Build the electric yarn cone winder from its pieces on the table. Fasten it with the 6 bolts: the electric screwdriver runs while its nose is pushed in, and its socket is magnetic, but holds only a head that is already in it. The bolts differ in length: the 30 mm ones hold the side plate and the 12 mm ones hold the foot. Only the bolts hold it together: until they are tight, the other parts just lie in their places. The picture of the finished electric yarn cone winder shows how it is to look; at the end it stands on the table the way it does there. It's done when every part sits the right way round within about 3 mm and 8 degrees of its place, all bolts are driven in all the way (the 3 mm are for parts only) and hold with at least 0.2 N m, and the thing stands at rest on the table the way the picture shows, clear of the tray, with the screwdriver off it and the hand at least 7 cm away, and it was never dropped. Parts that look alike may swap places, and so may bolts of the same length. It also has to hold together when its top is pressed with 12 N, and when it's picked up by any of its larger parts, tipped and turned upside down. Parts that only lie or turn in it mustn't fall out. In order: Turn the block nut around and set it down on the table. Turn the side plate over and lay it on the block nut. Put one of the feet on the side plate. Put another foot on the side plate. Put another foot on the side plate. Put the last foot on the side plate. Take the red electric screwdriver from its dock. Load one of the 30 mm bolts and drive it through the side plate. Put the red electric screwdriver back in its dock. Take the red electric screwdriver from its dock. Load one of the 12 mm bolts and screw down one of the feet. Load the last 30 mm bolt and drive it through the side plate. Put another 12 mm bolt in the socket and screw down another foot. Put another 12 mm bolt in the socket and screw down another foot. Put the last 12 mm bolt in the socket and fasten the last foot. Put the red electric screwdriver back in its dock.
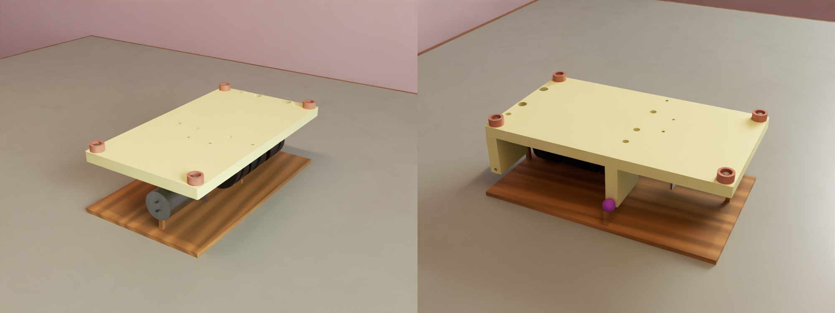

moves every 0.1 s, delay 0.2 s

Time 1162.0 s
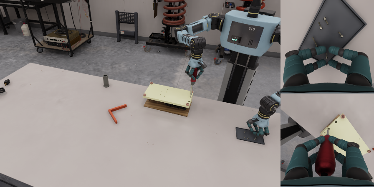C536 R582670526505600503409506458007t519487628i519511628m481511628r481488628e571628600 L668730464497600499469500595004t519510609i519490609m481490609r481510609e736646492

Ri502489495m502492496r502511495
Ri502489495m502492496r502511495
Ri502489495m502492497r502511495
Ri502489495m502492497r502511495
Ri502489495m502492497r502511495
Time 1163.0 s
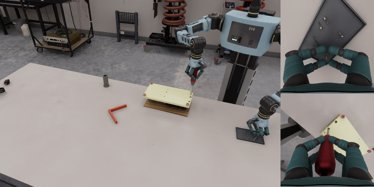C536 R582670526505600503409506458007t519487628i519511628m481511628r481488628e571628600 L668730464497600499469500595004t519510609i519490609m481490609r481510609e736646492

Ri502489495m502492496r502511495
Ri502489495m502492497r502511495
Ri502489495m502492497r502511495
Ri502489495m502492497r502511495
Ri502489495m502492496r502511495
Ri502489495m502492496r502511495
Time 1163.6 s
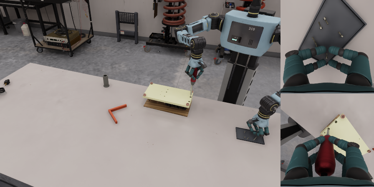C536 R582670526505600503409506458007t519487628i519511628m481511628r481488628e571628600 L668730464497600499469500595004t519510609i519490609m481490609r481510609e736646492

Ri502489495m502492496r502511495
Ri502489495m502492496r502511495
Ri502489495m502492496r502511495
Ri502489495m502492496r502511495
Ri502489495m502492497r502511495
Ri502489495m502492497r502511495
Ri502489495m502492497r502511495
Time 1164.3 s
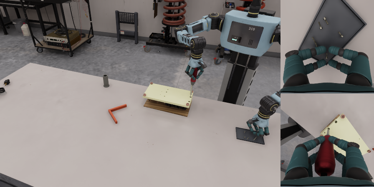C536 R582670526505600503409506458007t519487628i519511628m481511628r481488628e571628600 L668730464497600499469500595004t519510609i519490609m481490609r481510609e736646492

Ri502489495m502492496r502511495
Ri502489495m502492496r502511495
Ri502489495m502492496r502511495
Ri502489495m502492496r502511495
Ri502489495m502492497r502511495
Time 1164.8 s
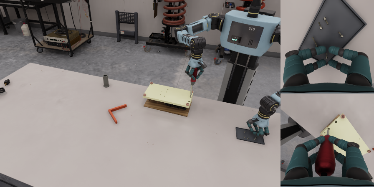C536 R582670526505600503409506458007t519487628i519511628m481511628r481488628e571628600 L668730464497600499469500595004t519510609i519490609m481490609r481510609e736646492

Ri502489495m502492497r502511495
Ri502489495m502492497r502511495
Ri502489495m502492496r502511495
Ri502489495m502492496r502511495
Ri502489495m502492496r502511495
Ri502489495m502492496r502511495
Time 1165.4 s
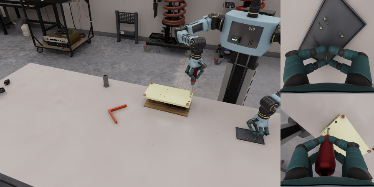C536 R582670526505600503409506458007t519487628i519511628m481511628r481488628e571628600 L668730464497600499469500595004t519510609i519490609m481490609r481510609e736646492

Ri502489495m502492496r502511495
Ri502489495m502492497r502511495
Ri502489495m502492497r502511495
Ri502489495m502492497r502511495
Ri502489495m502492496r502511495
Ri502489495m502492496r502511495
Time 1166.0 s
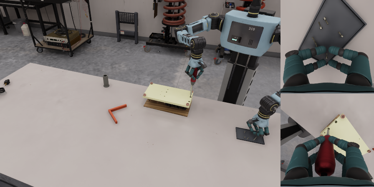C536 R582670526505600503409506458007t519487628i519511628m481511628r481488628e571628600 L668730464497600499469500595004t519510609i519490609m481490609r481510609e736646492

Ri502489495m502492496r502511495
Ri502489495m502492496r502511495
Ri502489495m502492497r502511495
Ri502489495m502492497r502511495
Ri502489495m502492497r502511495
